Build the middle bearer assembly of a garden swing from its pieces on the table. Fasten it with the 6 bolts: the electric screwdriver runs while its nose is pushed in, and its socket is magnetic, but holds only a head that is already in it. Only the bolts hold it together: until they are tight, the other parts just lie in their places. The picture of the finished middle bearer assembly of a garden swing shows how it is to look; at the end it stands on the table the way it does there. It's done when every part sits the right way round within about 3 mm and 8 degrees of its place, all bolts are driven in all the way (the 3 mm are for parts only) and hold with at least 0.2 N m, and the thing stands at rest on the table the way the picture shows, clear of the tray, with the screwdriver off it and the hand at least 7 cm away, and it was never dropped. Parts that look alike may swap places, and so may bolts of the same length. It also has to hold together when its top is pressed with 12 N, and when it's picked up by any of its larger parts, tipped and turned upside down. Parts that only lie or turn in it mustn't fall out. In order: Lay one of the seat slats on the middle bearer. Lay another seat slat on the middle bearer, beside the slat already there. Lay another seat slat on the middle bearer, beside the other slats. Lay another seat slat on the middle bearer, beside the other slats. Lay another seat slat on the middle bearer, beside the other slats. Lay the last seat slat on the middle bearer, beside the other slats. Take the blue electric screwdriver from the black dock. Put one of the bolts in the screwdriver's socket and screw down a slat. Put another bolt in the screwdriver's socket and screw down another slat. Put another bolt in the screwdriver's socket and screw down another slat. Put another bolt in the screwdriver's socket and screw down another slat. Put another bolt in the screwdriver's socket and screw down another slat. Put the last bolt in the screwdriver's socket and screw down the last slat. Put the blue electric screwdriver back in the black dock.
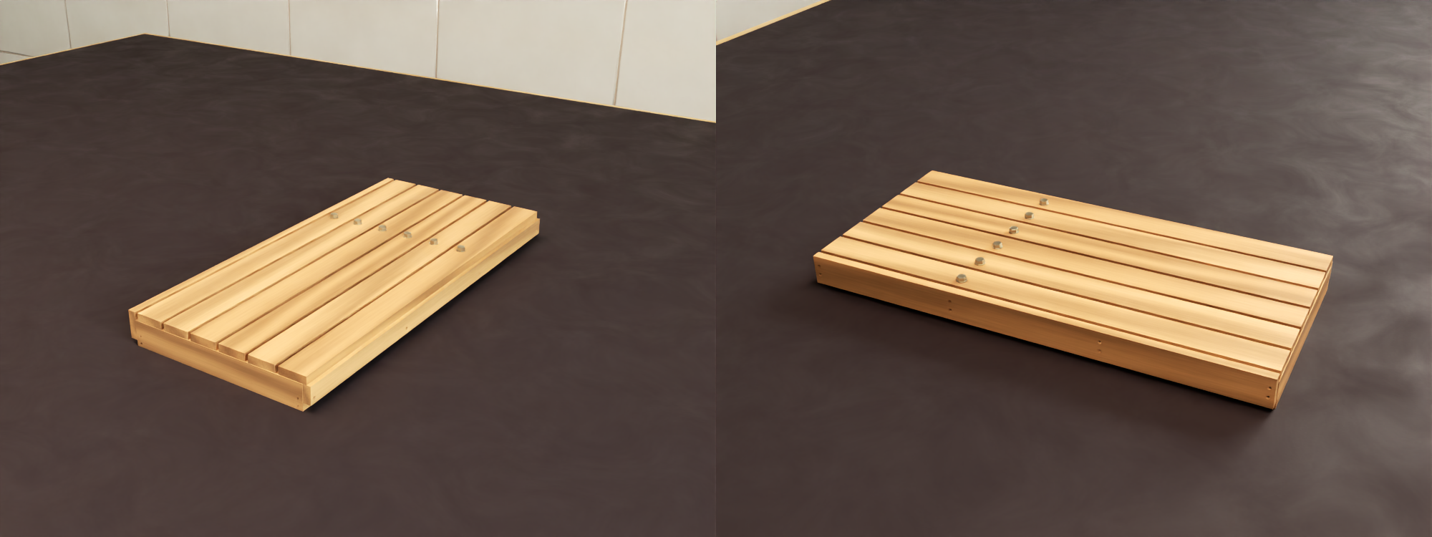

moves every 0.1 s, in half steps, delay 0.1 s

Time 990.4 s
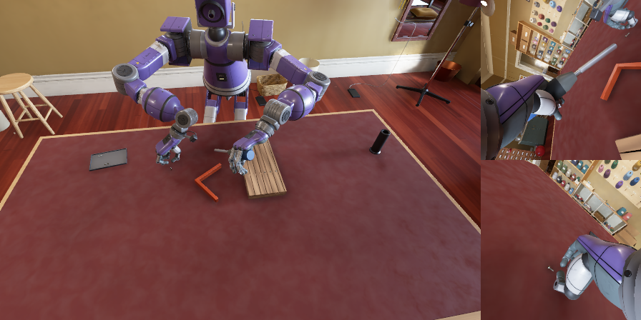C547 R427694424500600500409500459002t518534606i518560608m506543574r490540566e389625472 L503655384496584446590527535000t518432614i522426625m504457621r487439621e575629474

R499524492
R500520500 Lm501503499
R500514502 Lt503479484
R502510500 Li500509499m501505498
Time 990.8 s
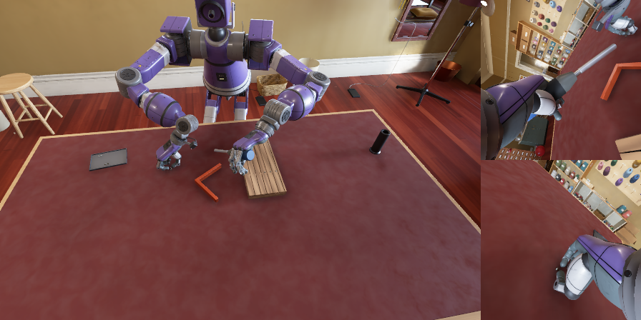C547 R427699422500600500408500461002t518534606i518560608m506543574r490540566e391627472 L503655384496584446590527535000t518433615i521427625m504458621r487439621e575629474

R502510500 Lm500509495
R502510500 Lm500508495
Rt500502500i500498501 Lt503480485i500511498m501504498
Ri500499500m500500499
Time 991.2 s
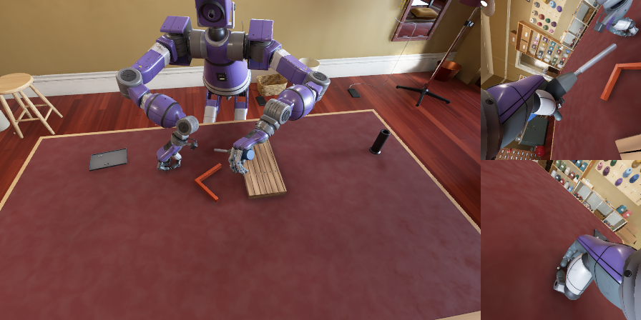C547 R428699422500600500408500461002t517535606i518560607m506543575r490540566e392628472 L503655385496584445590527534000t518432614i521426625m505459621r487439621e575629474

Rt500504498i500497499m500500497r500500498
Rt501505498i501496499r500500497 Lm501502499
R500508502m500500497r500500497 Li499510499
Rm500500497r500500497 Lm501504498
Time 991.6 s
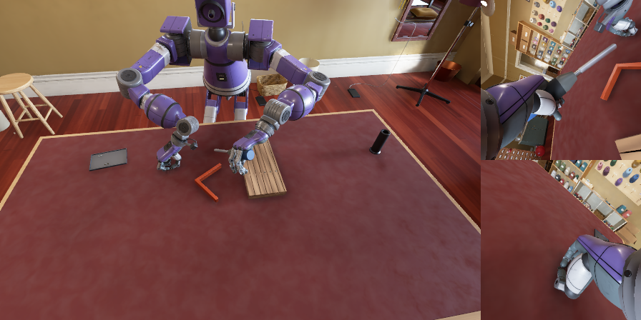C547 R427700422500600500408500461000t518538604i519558605m506543572r490540564e392628472 L503655384496584446590527534000t519432614i522427625m504458621r487439621e575629474

Ri500498500m500500497r500500497 Lm501507496
Rt500502500i500498501m500500497r500500497 Lm500508495
Ri500497501m500500497r500501497 Lm501507496
Ri500498501m500500497r500501497 Lm501504498
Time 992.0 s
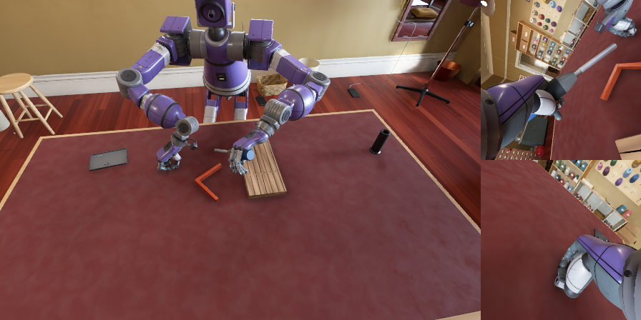C547 R427700422500600500408500461000t518541604i519556605m506543568r490541560e392628472 L503655384496584446590527534000t519432614i521426625m505458621r487439621e575629474

Rt500501500m500500497
Rt500500501i500500501m500501498r500501499 Lm501502499
Rt500502499i500498500 Lm501502500
R502506502t500503499i500497500m500501499r500501499 Lm501504498
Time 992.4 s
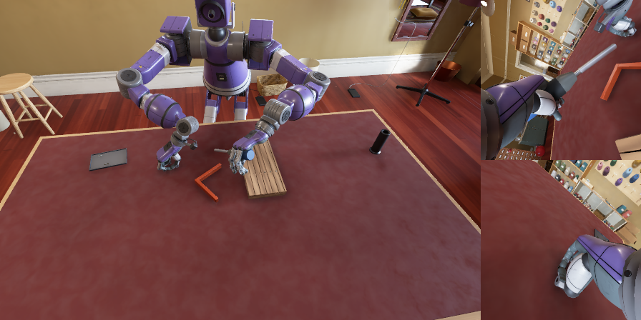C547 R427700422500600500408500461000t518541605i519555605m506544565r490542557e392628472 L503655384496584446590527534000t518432614i521426625m504458621r487439621e575629474

R502504502m500501499 Lm500509494
Lt502480486m501508495
Ri501496499m500500499 Lm501503499
Rt501503499 Lt503480485
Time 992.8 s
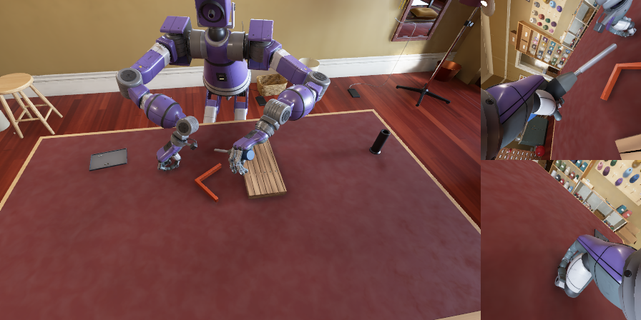C547 R427700422500600500408500461000t518541605i519555606m506545563r490543556e392628472 L503655384496584446590527534000t518432615i521426625m505459620r487439621e575629474

Lt503479484
R500502502 Lm500506496
R500498502e502492500 Lm500507496
R500494502500500500500t500504498i500496498 Lt503480485
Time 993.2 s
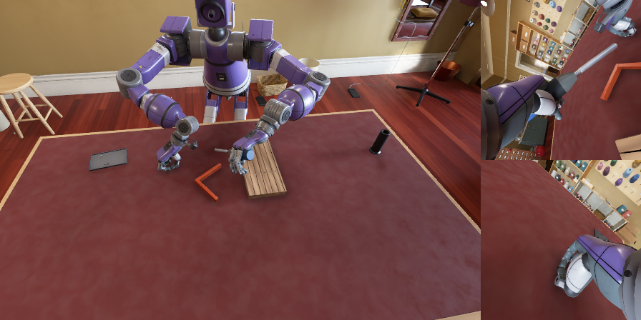C547 R427700422500600500408500461000t518541605i519555606m506545563r490543556e392628472 L503655384496584446590527534000t519432614i521426625m505458621r487439621e575629474

R502488500i500496498
R500484502
R500478502i501495498 Lm500505497
R500476502
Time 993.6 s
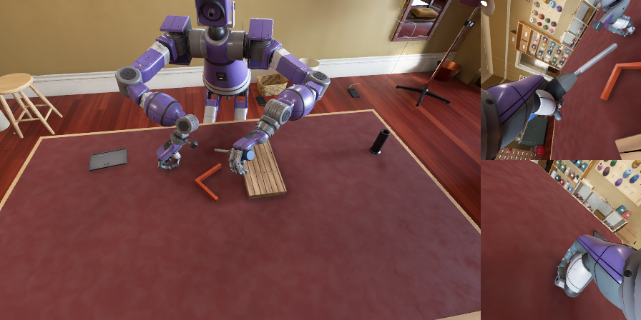C547 R428697422500600500408500461000t518542605i519555606m506545563r490543556e392626472 L503655384496584446590527535000t519432615i521426625m505458621r487439621e575628474

R502480502
Lm500505498
hold
hold
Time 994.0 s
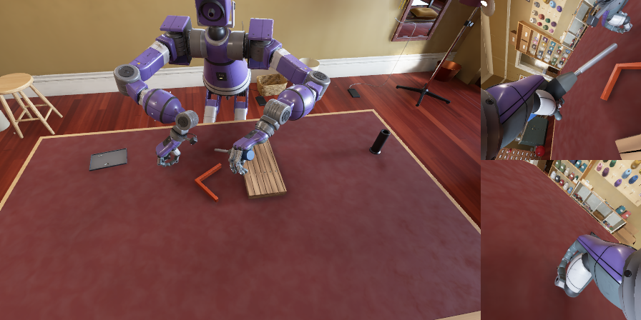C547 R428693422500600500408500461000t518541605i519554607m506545563r490543556e391625472 L503655384496584446590527534000t519432615i521426625m505458621r487439621e575628474

Lm500506497
hold
R500494500498498498500
R500482500494496494500
R498478502487492489500
R496482506483488485500
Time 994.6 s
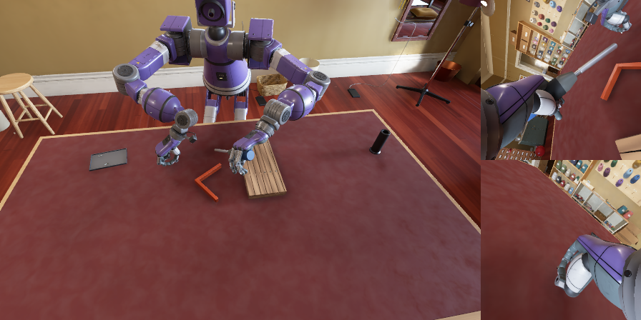C547 R428692422502600498409501460000t518541605i519554607m506545563r490543556e389624473 L503655384496584446590527534000t519432615i521426625m505458621r487439621e575628474

R496484506479484482500
R496484506477484482500e447492538
R497484508475484482500
R497484508475484482500
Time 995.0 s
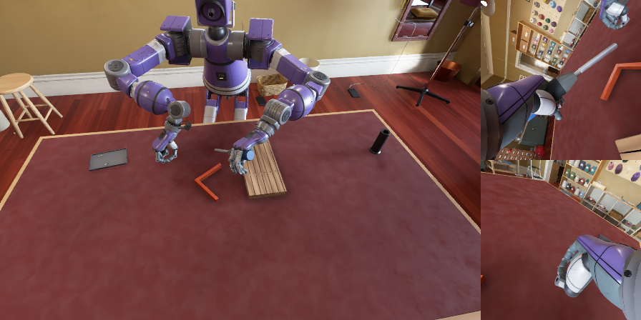C547 R428688423515597483414505449000t518541605i519554607m506545563r490543556e379622479 L503655384495584446590527534000t519432615i521426625m505458621r487439621e575628474

R497486510475484482500
R499484508475486484500
R499484508473486486500
R497486508471486484500
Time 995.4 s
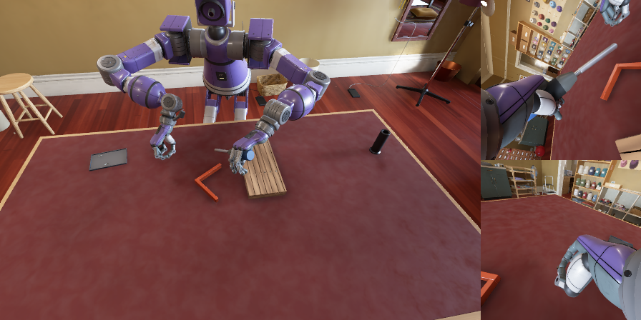C547 R428684424530590468421504439000t518541605i519554607m506545563r490543556e369623489 L503655384496584446590527534000t519432615i521426625m505458621r487439621e575628474

R497486508473486484500i501495497e467506545
R498486506473486486500
R504486500479490490500t500504498
R510486493488494495500
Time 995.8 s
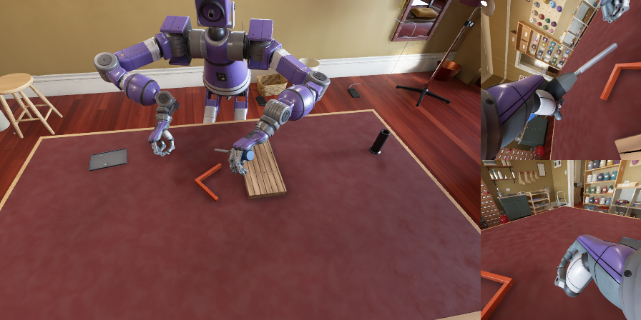C547 R428680425544577454429499430000t518541605i519554607m506545563r490543556e361625499 L503656384496584446590527534000t519432615i521426625m505458621r487439621e575629474

R510490493 Lt502480486
hold
hold
Lt503479484
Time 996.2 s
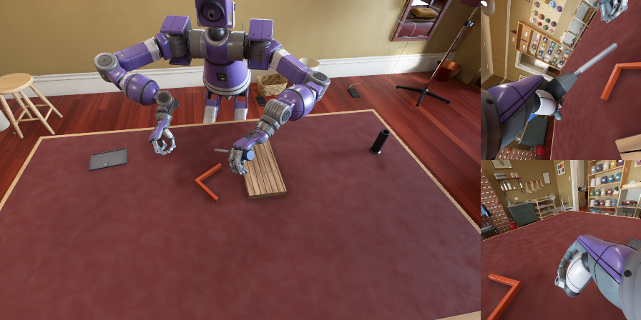C547 R430678424547573451430496428000t518541605i519554607m506545563r490543556e361626500 L503655384496584446590527534000t518433615i521427625m505458621r487439621e575629474

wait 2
L488500501t502480485
L470502502
L450504504500500498500
L434506505e466502474
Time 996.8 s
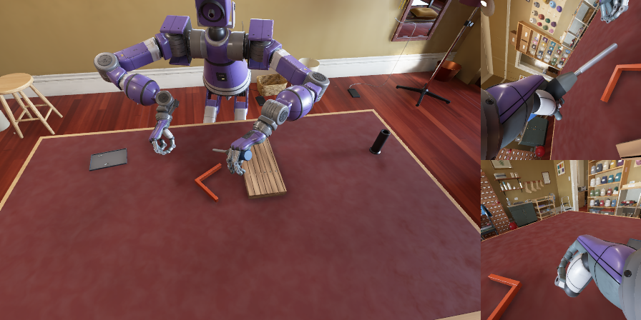C547 R430678424547573451430496428000t518541605i519554607m506545563r490543556e361626500 L500656384495584446590527534000t519432614i521426625m505458621r487439621e573629472

L418506504
L406504503
L404508503
L404508503
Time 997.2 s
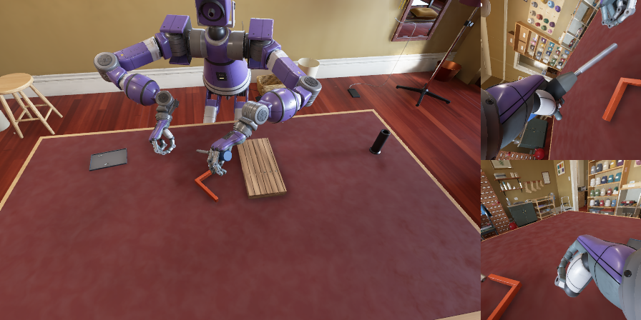C547 R430678424547573451430496428000t518541605i519554607m506545563r490543556e361626500 L483658385496584445590526534000t519432615i521426625m505458621r487439621e563631466

L410510505t503480486e438508471
L424512508
L445512512
L467512514t503479485
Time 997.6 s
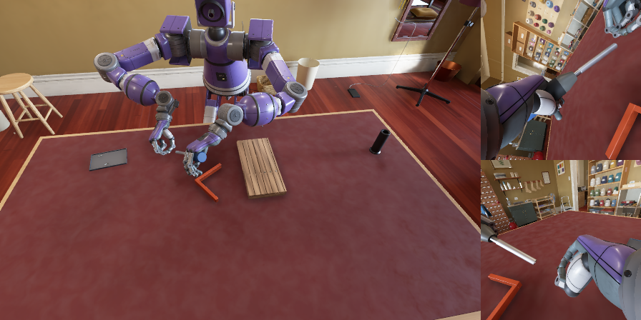C547 R430678424547574451430496428000t518541605i519554607m506545563r490543556e361626500 L463660386497584445590526534000t519433615i521426625m505458621r487439621e549633459

L487506511
L496502506
hold
hold
